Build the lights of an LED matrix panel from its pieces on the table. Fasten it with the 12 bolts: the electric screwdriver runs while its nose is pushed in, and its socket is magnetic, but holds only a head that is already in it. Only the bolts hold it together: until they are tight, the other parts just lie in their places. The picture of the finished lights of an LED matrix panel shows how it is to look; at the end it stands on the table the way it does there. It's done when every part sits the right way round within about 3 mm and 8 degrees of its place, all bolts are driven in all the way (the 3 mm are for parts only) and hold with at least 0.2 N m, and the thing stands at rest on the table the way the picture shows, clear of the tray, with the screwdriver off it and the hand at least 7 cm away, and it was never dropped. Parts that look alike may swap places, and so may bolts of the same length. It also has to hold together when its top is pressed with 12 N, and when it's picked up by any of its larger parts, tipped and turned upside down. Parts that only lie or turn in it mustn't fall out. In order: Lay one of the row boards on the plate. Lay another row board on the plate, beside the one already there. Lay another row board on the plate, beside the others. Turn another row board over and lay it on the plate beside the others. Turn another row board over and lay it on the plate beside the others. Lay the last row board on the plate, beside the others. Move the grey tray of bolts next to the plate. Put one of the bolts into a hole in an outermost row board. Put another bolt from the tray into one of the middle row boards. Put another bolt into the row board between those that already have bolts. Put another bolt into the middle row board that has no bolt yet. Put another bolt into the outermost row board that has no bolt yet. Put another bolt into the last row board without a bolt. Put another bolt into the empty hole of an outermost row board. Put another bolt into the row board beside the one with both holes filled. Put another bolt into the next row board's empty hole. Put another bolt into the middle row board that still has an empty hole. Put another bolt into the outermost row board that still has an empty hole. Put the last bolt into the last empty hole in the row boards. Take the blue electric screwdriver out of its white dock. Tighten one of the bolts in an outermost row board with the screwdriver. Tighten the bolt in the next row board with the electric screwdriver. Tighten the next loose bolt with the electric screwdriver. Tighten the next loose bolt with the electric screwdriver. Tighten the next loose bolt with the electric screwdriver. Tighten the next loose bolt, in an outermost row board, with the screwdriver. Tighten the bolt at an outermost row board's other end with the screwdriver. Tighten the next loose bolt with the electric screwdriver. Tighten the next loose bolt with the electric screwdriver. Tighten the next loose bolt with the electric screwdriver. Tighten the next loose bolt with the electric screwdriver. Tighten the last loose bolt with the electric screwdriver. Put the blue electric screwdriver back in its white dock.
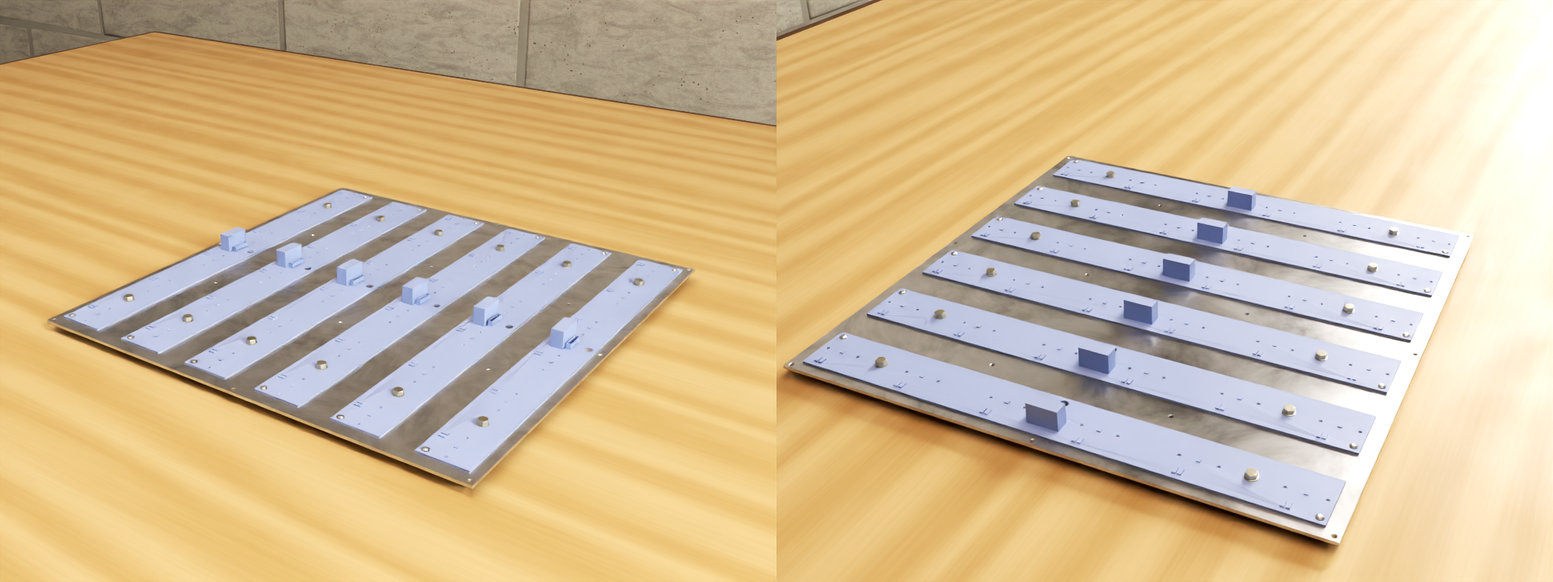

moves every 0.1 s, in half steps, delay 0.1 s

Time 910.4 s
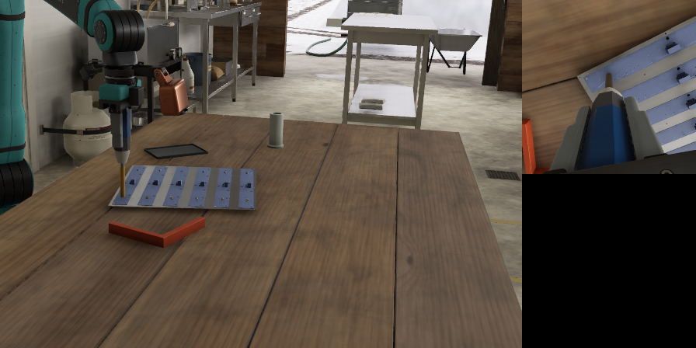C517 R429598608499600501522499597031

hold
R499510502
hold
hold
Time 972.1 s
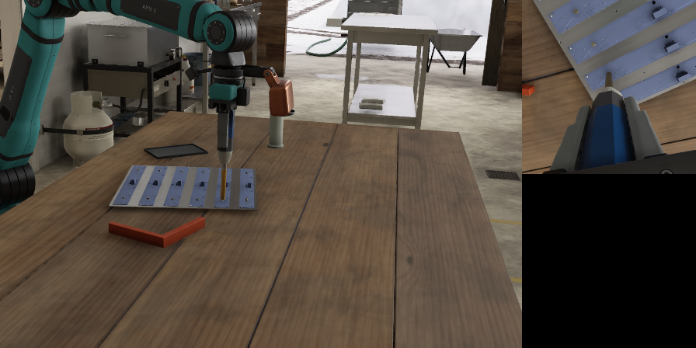C517 R483596609497600499522502598031

R496502500
R497504501
hold
R499502502
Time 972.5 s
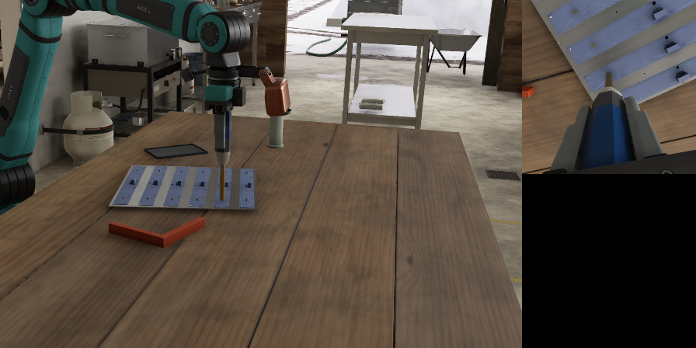C517 R482597609500600501522499598031

R499504502
hold
R500502500
R498502499
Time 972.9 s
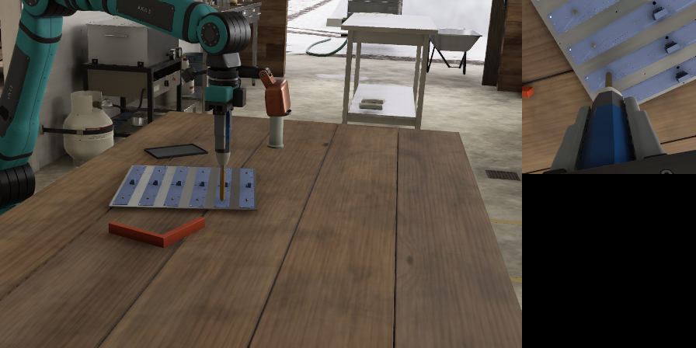C517 R482597609500600501522499598031

R497504501
R497506501
R499506504
hold
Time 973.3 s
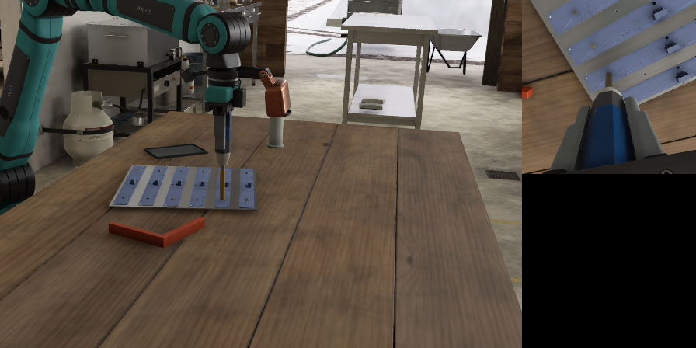C517 R482597609500600501522499598031

hold
R499506502
hold
R497506501
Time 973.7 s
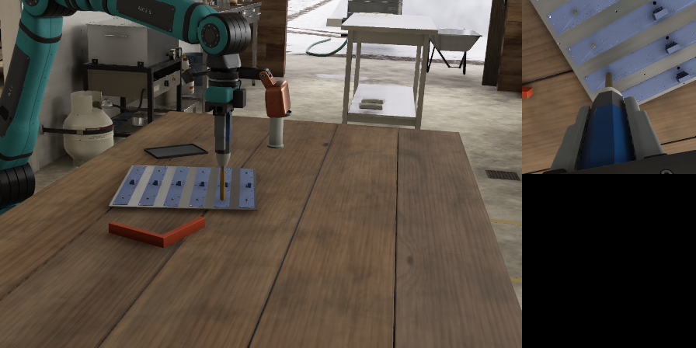C517 R482598609500600500522500598031

R497506501
R497506501
R497508501
hold
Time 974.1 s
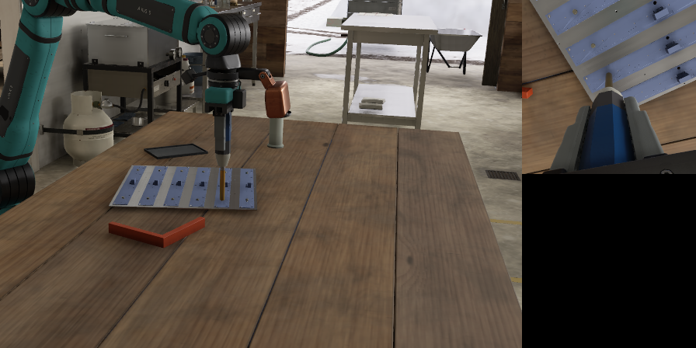C517 R482598609500600501522499598031

R497508503
R497508503500500500500
hold
R499508502
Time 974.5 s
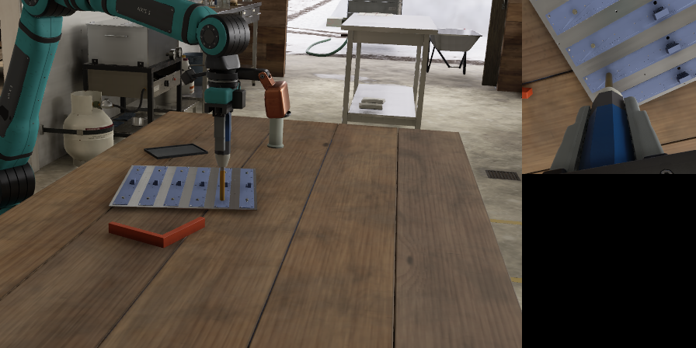C517 R482598609501600500522500598031

hold
hold
hold
hold
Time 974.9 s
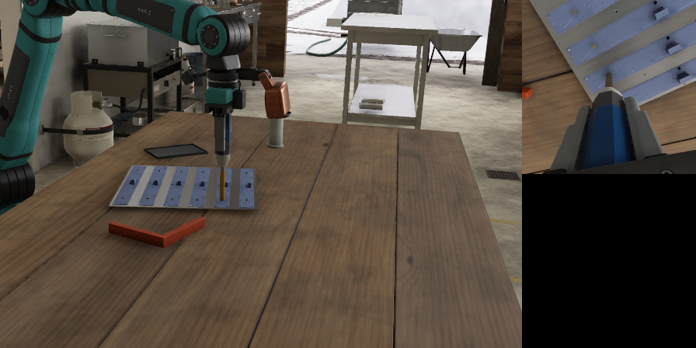C517 R482598609500600500522499598031

hold
hold
hold
hold
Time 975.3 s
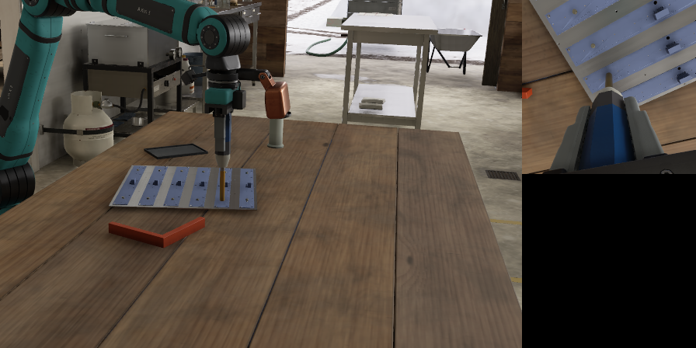C517 R482598609500600501522499598031

hold
hold
hold
hold
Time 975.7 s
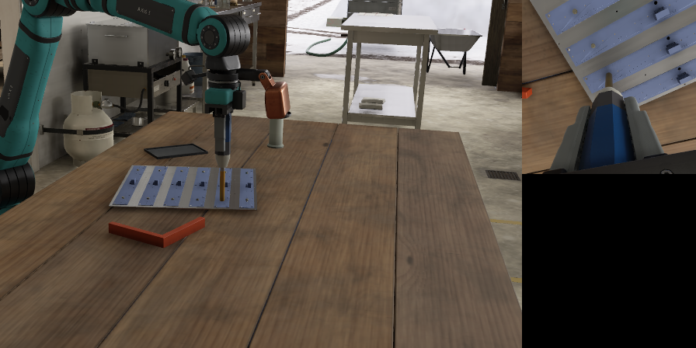C517 R482598609500600500521500598031

hold
hold
hold
hold
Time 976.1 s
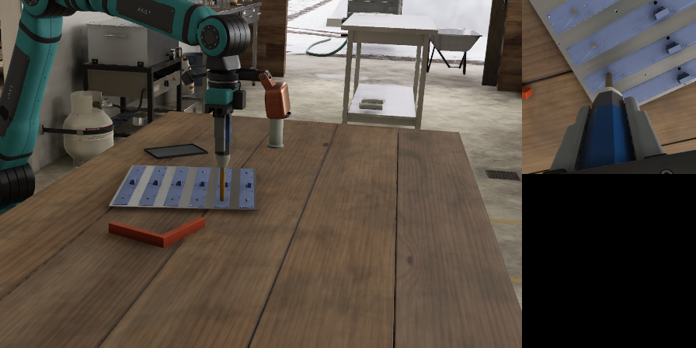C517 R482598609500600500522500598031

hold
hold
hold
hold
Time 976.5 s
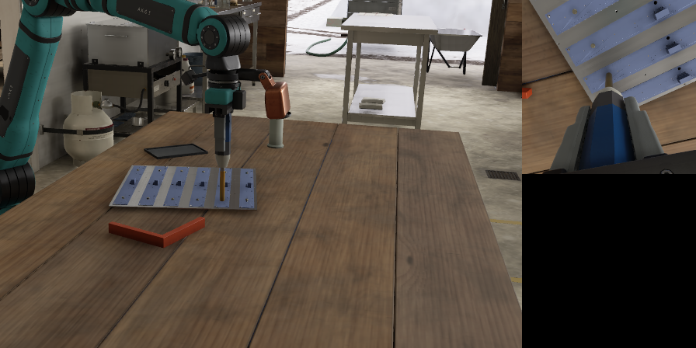C517 R482598609500600500522500598031

hold
hold
hold
hold
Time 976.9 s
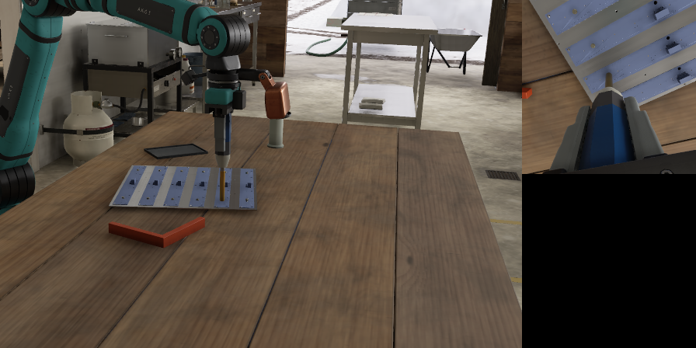C517 R482598609500600500522500598031

hold
R497502501
R497498501
R499494502
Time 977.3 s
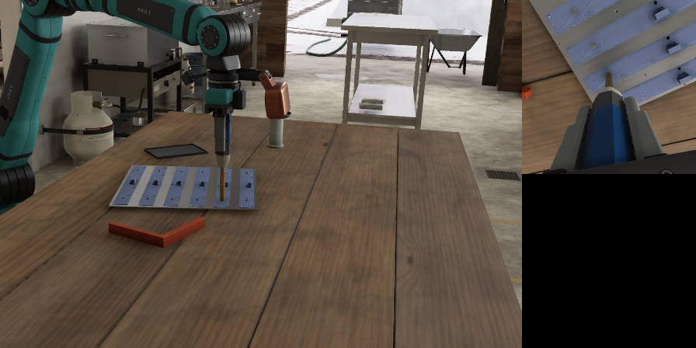C517 R482598609500600501522499598031

R500492506497500501500
R501494513493500502500
R502496522486500503500
R505500532477500504500
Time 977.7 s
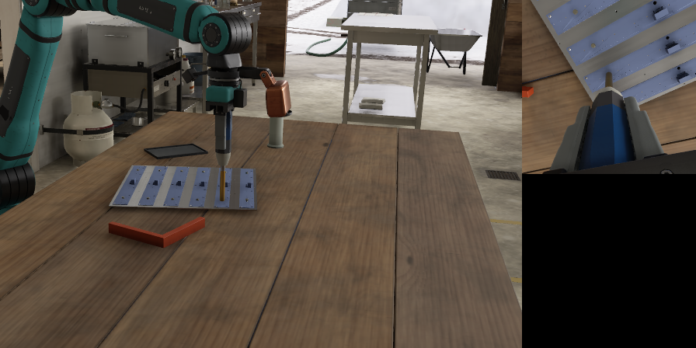C517 R482598609499600499522501598031

R509500540472500507500
R509504544468500505500
R509506544468500505500
R507506543470500506500
